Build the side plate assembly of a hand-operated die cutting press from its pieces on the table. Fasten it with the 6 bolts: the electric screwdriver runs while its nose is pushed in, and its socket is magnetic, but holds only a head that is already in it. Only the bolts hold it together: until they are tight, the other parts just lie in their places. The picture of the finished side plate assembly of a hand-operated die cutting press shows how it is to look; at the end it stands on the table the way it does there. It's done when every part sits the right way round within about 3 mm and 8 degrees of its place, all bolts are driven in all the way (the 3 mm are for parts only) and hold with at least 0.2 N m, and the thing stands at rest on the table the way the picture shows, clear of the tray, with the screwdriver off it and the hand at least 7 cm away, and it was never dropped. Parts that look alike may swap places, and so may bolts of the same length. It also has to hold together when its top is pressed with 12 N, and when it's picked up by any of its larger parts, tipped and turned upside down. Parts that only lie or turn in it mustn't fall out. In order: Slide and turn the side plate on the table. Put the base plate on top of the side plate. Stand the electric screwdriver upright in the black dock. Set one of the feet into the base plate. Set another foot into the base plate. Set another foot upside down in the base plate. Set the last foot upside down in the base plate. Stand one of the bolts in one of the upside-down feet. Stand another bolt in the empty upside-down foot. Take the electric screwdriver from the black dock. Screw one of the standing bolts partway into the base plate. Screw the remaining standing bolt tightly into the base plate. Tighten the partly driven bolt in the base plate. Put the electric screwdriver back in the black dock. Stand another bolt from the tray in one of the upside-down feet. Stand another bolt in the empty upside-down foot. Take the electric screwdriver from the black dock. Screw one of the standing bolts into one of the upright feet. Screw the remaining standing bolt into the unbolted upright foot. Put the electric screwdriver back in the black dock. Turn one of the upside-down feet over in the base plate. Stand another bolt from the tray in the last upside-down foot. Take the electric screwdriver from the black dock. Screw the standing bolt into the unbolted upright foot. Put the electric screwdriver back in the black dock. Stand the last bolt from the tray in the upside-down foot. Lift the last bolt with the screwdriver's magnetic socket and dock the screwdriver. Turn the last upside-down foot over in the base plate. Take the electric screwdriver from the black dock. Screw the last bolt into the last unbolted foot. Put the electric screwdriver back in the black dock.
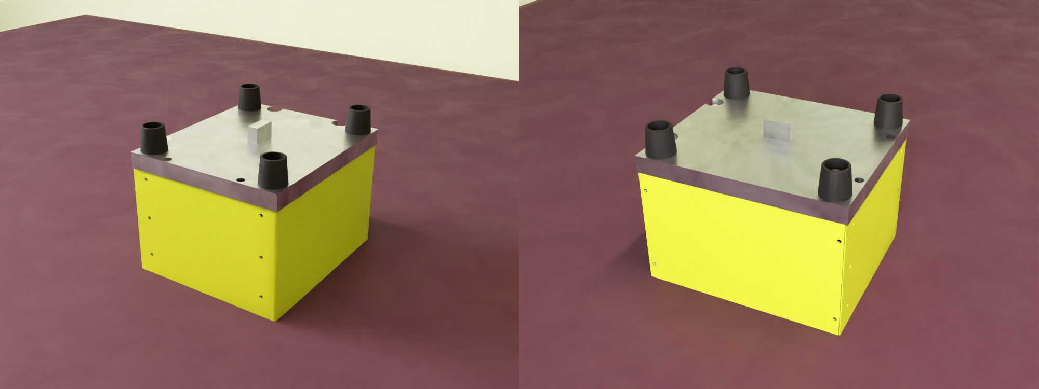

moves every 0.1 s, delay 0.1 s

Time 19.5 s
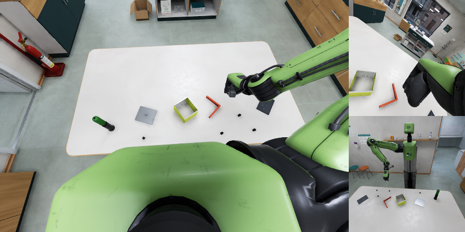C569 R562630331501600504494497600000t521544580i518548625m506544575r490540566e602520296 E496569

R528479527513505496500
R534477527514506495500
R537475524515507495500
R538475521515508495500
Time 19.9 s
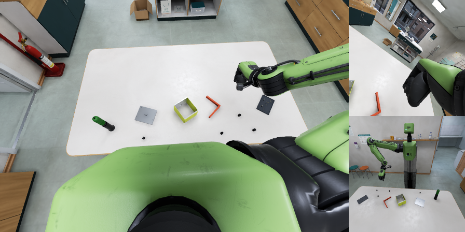C569 R574622343508597521500479598000t521544580i518548625m506544575r490540566e612523285 E496569

R540476518514510494500
R543477516513511493500
R544482513512513494500
R545488509510514495500
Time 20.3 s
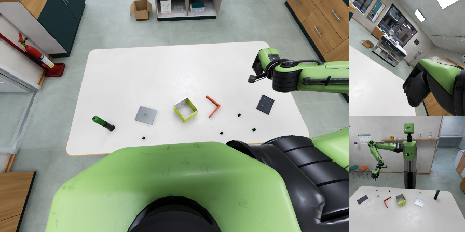C569 R591611352520590538510459591000t521544580i518548625m506544575r490540566e623535267 E496569

R541495506508514496500
R535500505506513498500
R525507505503513499500
R515513507501511501500
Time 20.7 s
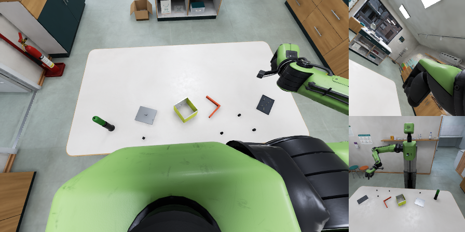C569 R610609355533584543525448582000t521544580i518548625m506544575r490540566e626560253 E496569

R501519511498509503500
R491521515496506504500
R478522518495503506500
R470519520494500507500
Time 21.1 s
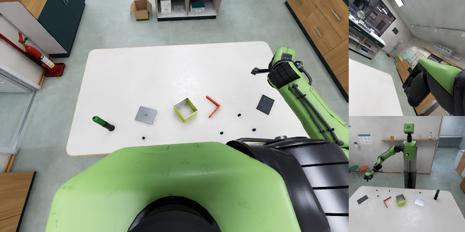C569 R612617359535586536538451579000t521544580i518548625m506544575r490540566e613595252 E496569

R462516522494497507500
R458513522494495506500
R457514520495493506500
R458516517495492505500
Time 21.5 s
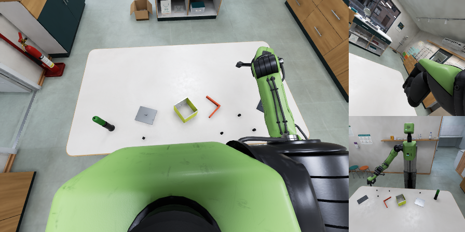C569 R597625367525592529540463584000t521544580i518548625m506544575r490540566e593614264 E496569

R463523509495492504500
R469531502494493503500
R472540495494493503500
R474545492494493503500
